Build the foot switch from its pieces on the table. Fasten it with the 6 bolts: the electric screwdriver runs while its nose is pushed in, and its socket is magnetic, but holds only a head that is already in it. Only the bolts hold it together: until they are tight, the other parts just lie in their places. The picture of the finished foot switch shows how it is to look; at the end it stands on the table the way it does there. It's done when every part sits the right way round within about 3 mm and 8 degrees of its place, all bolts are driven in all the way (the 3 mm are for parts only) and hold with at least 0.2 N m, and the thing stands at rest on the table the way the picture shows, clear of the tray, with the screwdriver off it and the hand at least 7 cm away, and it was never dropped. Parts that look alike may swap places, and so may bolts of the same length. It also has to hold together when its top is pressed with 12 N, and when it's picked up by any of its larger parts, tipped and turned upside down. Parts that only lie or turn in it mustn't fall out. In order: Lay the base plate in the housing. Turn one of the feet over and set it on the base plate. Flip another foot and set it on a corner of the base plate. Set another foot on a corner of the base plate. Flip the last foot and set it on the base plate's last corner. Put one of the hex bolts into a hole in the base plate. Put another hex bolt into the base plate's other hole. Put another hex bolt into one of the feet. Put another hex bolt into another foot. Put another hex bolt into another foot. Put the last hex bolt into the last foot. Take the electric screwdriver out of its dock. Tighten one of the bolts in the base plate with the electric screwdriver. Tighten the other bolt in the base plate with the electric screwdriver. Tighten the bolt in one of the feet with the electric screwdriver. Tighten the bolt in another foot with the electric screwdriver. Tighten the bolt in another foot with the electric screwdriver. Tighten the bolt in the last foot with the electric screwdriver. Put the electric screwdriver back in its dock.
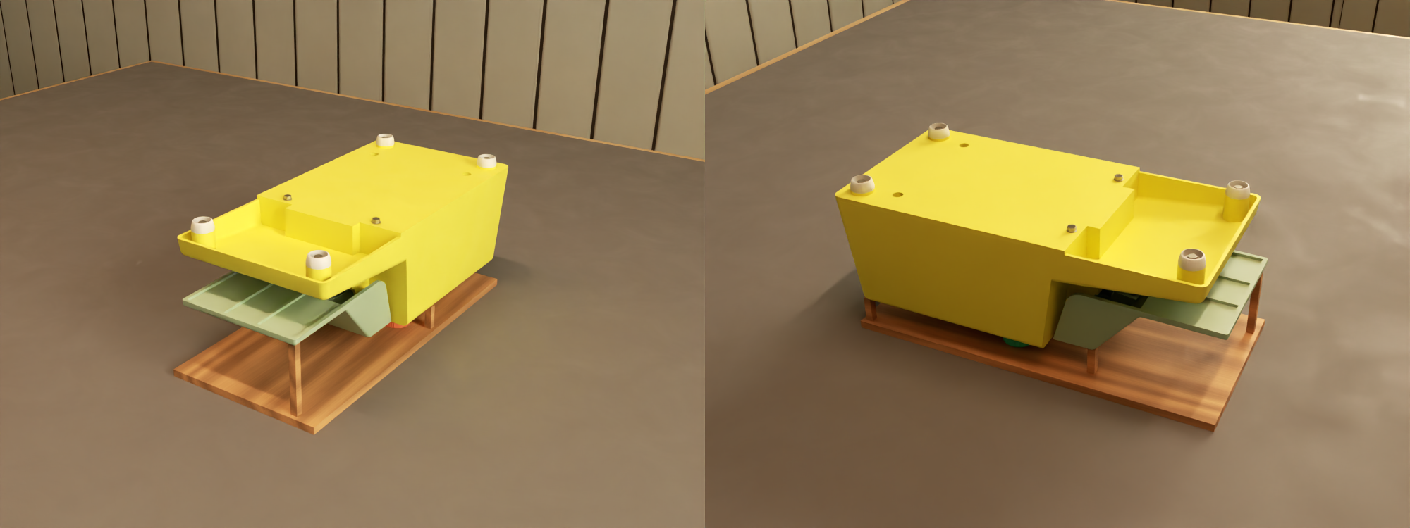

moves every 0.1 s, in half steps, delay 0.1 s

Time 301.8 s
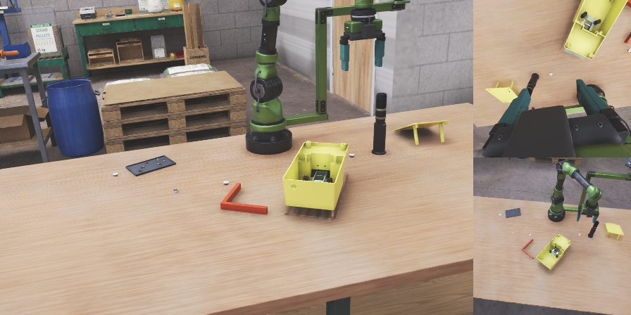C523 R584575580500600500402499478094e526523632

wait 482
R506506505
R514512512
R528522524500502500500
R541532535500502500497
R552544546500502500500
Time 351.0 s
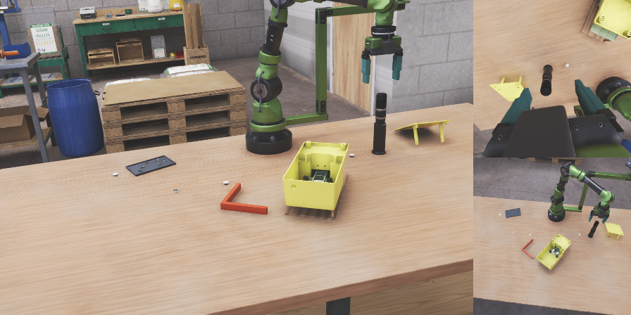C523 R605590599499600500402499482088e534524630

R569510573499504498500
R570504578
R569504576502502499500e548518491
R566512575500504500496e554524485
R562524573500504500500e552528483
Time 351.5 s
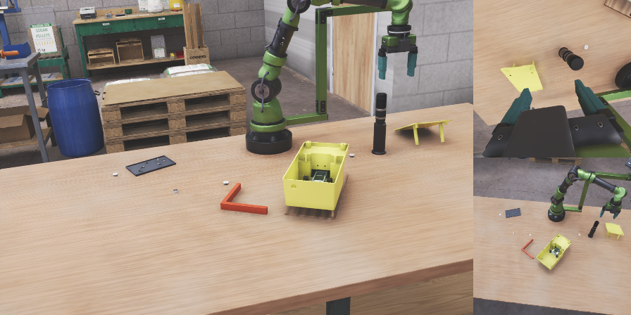C523 R624593619499600500401499485088e546528629

R556536575502502499495e554530485
R550548570502502499505e552532486
R543558565e551536485
R537570560499502498500e550538487
R535576557e552544486
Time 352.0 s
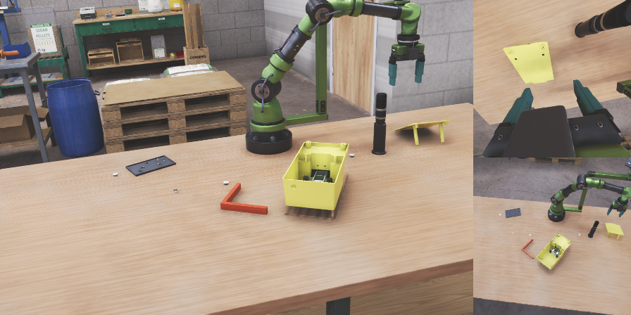C523 R638605638499600500401499487083e561537625

R535578557502502499500e554550489
R533578555502502499503e556556491
R532580556e557564493
R532578553502502499497e555572494
R528576544e549570496
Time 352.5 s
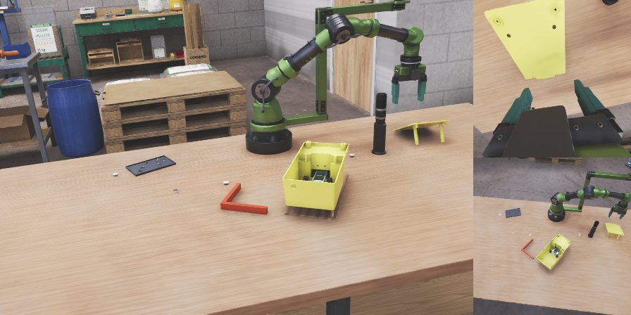C523 R647627654500600500401500488086e576552622

R521572534e540566497
R514562522e528556494
R508552511
R504536502
R500524500
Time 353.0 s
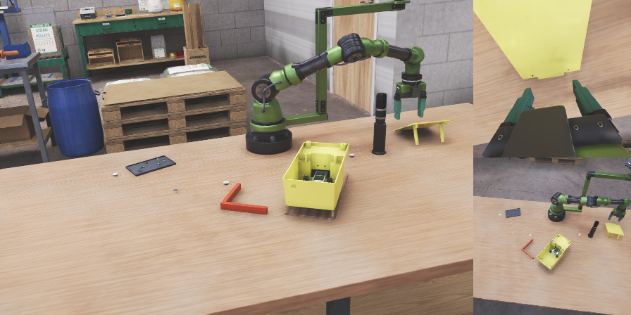C523 R651644661500600501401500489080e586568622

R500512500
hold
hold
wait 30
R500504500500502500503
R500508500
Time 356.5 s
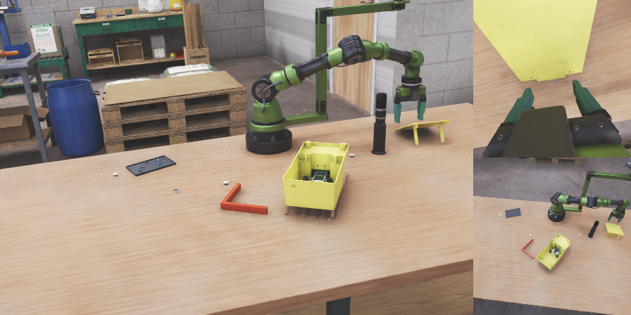C523 R651646661500600501401500489080e586569621

R499516498500500500497
R499522498500500500497
R502526499
R502526499e508518497
R500520500499502498497
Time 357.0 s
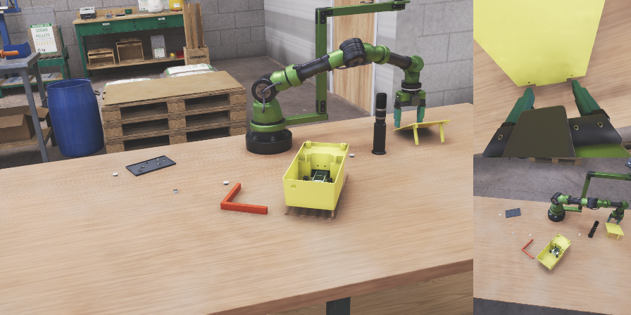C523 R651651661500600501401500490079e587571621

R500512500499502498497
R500506500500500500500
R500502500500500500497
hold
hold
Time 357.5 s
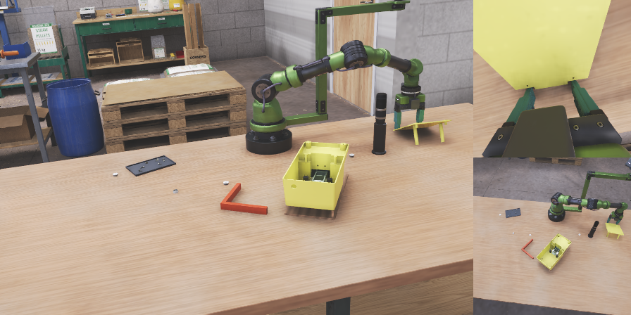C523 R651653661501600501400501491076e588573621

R502502499500500500497
hold
R502502499500500500497
hold
R500502500500500500497
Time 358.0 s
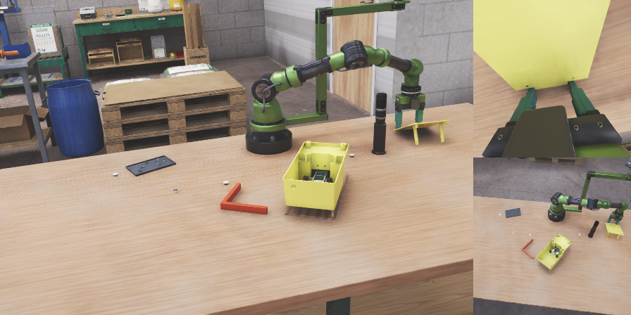C523 R651654661500600501400500491066e588573621

hold
R500502500500500500497
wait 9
R500500500
R498498501
R500494503503498500500
R498488504504500499500
R498480507504500499500
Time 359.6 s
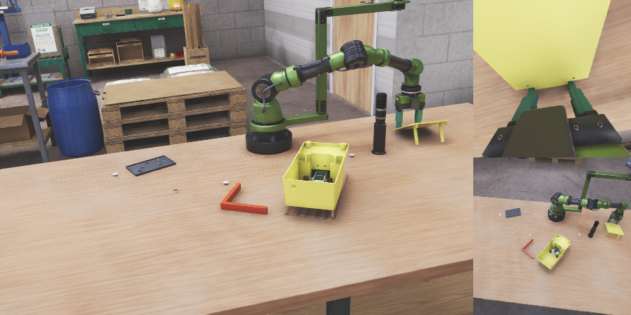C523 R651653661500600502400500490062e588573621

R496470508507500500500
R494460509511500502500
R493452510512500503500
R493446510514500502500
R492442509516500501500e485484476
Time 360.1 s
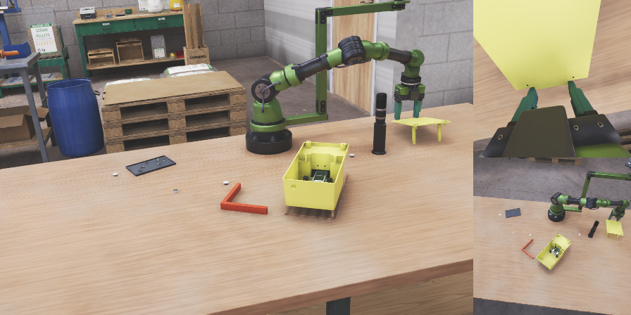C523 R649643663499599511400500491062e585569618

R490440507517500502500
R491440502518500501500
R492440499518500501500
R492442496521500502500
R491444492527500503500
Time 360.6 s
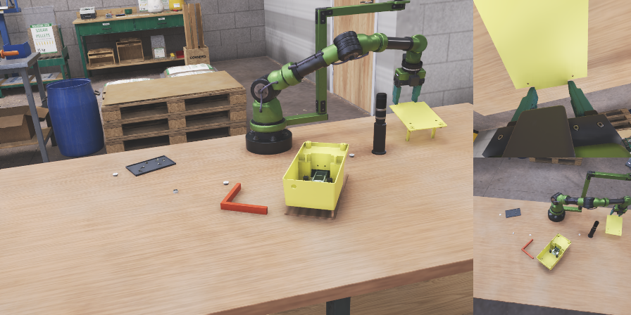C523 R647626664498596527400501491062e581564612

R490448487535500504500e481514447
R490452483544500505500
R491460477551500505500
R492468476551500505500
R493478478545500504500
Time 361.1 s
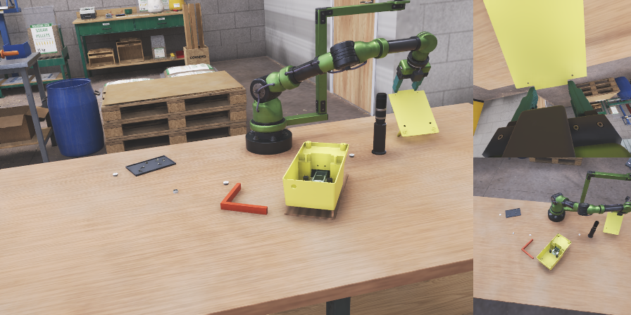C523 R645614659495578562400501491062e575568598

R495484484535500504500
R497492490522500503500
R498498494513500500500
hold
hold
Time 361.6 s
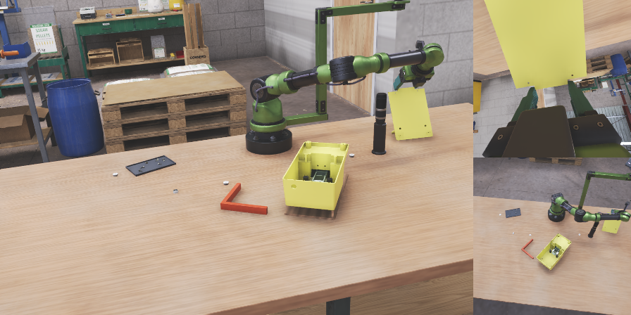C523 R644610656494561579400501491062e573577589

hold
hold
hold
R500502500500500500511
hold
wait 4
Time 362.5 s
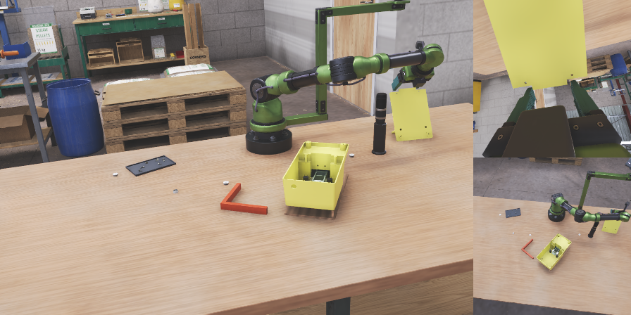C523 R643611656493561579400501491073e572577589

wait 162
R502498496
R501494492500500500503
R502490486497500500500
R502486479496500501506
R502484476494500499500
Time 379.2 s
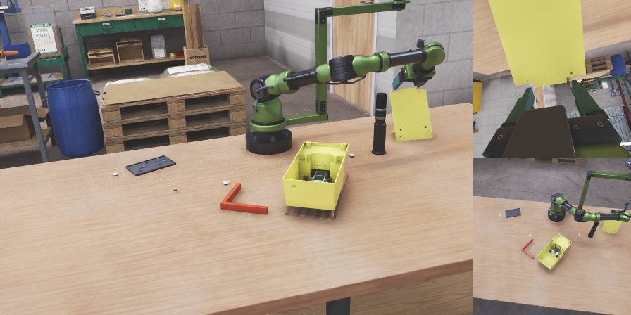C523 R644609654494562578400501491079e572577589

R503486478493500500500
R504490482493498500500e502494506
R503492488494498499500
hold
R500498497
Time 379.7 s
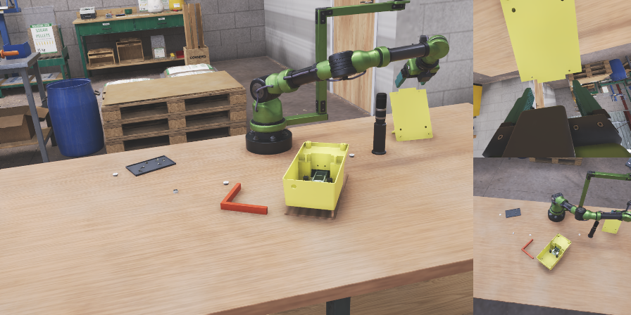C523 R645606649493566575400501490079e572574591

hold
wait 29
R500502500500500500503
R498504504
R499508508498500501495
R498512514
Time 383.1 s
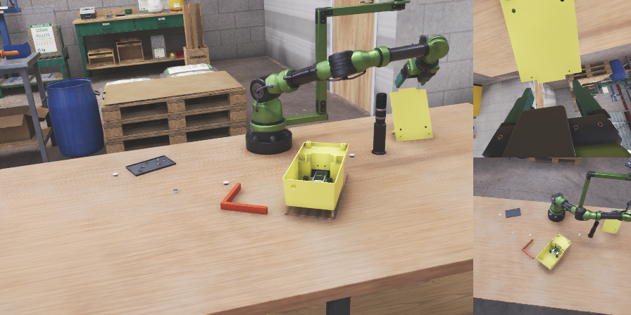C523 R645607649493566574400500490081e572574591

R499516518500500500489
R499518518
R498516517
R498510511
R500506507
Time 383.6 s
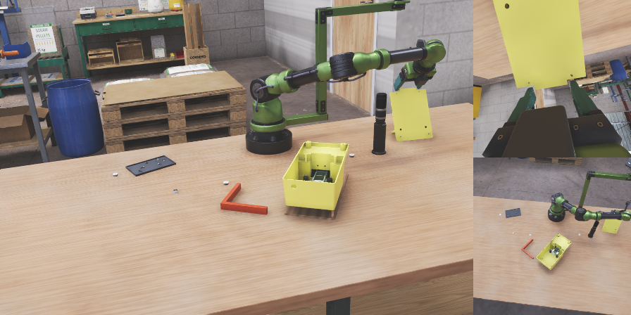C523 R644611653493567574400500490071e573575591

hold
hold
R500500500500502500460
R500500500500502500460
R500500500500500500460
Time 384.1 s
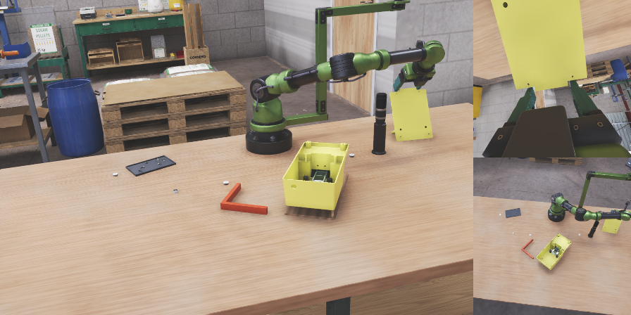C523 R644611654493567574400500491071e573575591

R500500500500500500460
R500500500500500500490
R500500500500500500490
R500500500500500500490
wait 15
R500496500
R500488500
R499478496
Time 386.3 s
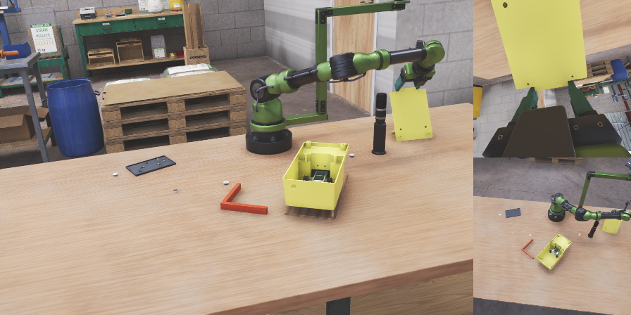C523 R644611654493566574400500491061e573575591

R496466488497500500500
R491458472496502501500
R485456454496502501500e478478491
R479456436494504502500
R474456422492504503500
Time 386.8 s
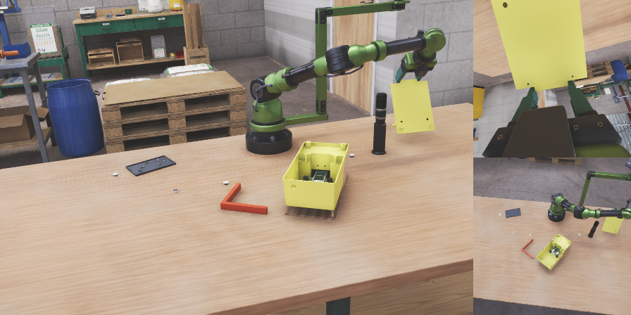C523 R642601646494569573400499492061e570570590

R472458411491504502500
R470458410491506502500
R470458410491506502500e467476489
R472458409491506502500
R469460408491506502500
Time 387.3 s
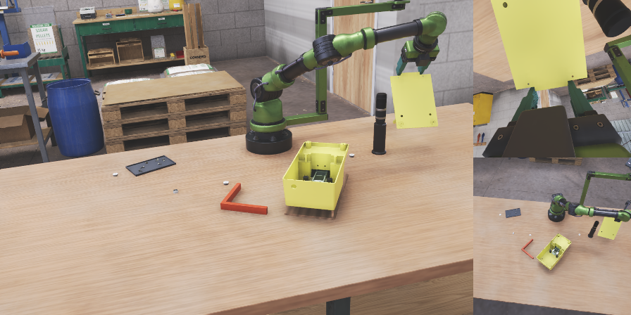C523 R634589622497574567400497498061e560562587

R464464407490506503500
R459470408491506504500
R455474409492506503500
R449480411491506502500e470488490
R444484412488506501500
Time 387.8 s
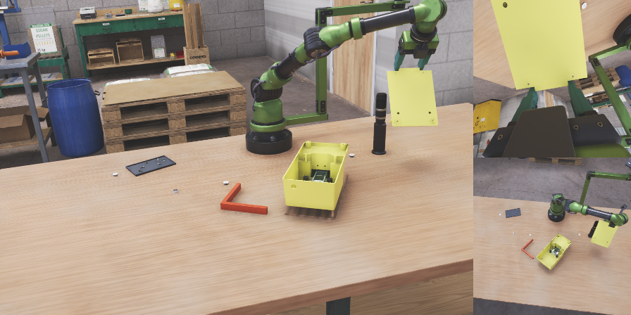C523 R623581597499579561400495505061e553556586

R441490414490506503500
R438494417491506502500
R433500420491506502500
R430504422490508503500
R430510425490508503500e450492487
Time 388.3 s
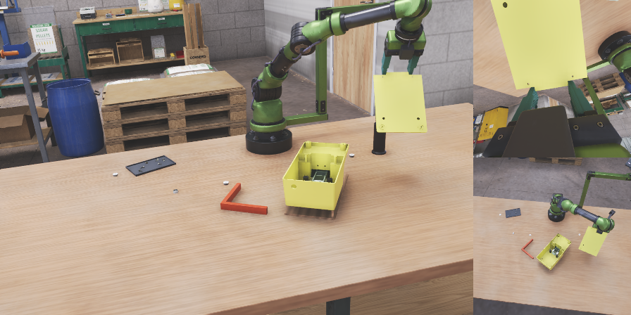C523 R606579574502584554401495512061e542552584

R426514428491508502500
R424514432490506500500
R419514435490506500500
R415514439491508502500
R413512443491510502500e439494498
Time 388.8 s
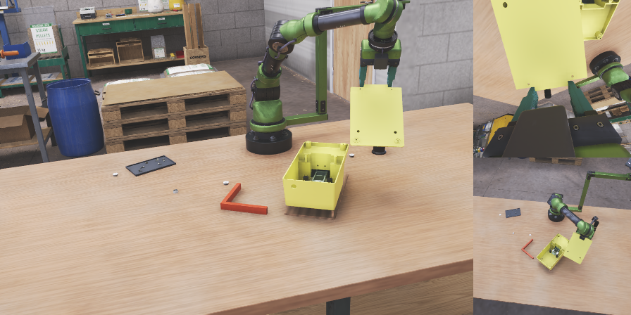C523 R585582555506589546402496519061e528549581

R411510447490508500500
R407508452490508500500
R407506455491508502500
R407506455491508502500e449496508
R413510457491508502500
